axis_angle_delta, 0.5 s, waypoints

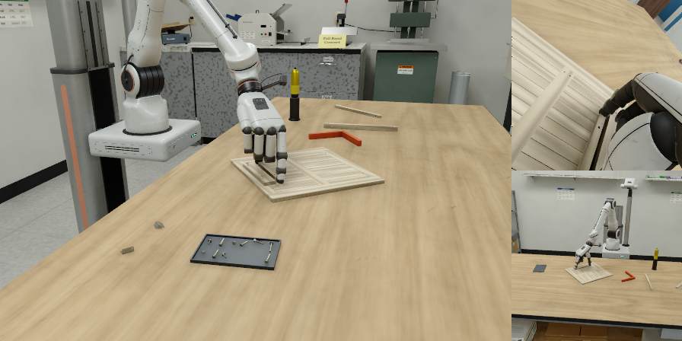R 578 -272 790, -1 1 -100, 61 -79 -1, 88, tips 21 -8 177, 21 140 178, 9 62 100, -14 58 89, -30 56 80. Base. Camera 859 -1297 1167, -28 90 -34, 96 29 -1

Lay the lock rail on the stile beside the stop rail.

position: 0.0 0.0 -0.1; rotation: 0.72 0.66 -0.21 0.2; gripper: 9.0; thumb: 0.0 -0.1 0.0; index: 0.0 0.1 0.0; middle: 0.0 0.0 0.0; ring: 0.0 0.0 0.0; little: 0.0 0.0 0.0
